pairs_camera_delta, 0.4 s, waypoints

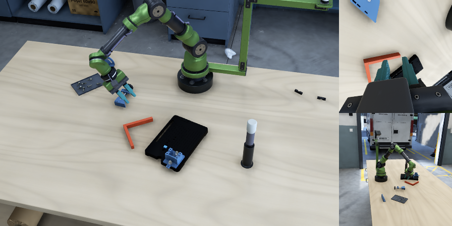R -172 -68 1768, 54 65 54, 71 -70 13, 30. Camera 1287, -5 -71 -70

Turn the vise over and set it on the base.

position x=-59 y=-78 z=+89 rotation rx=-19.6 ry=-9.6 rz=-15.6
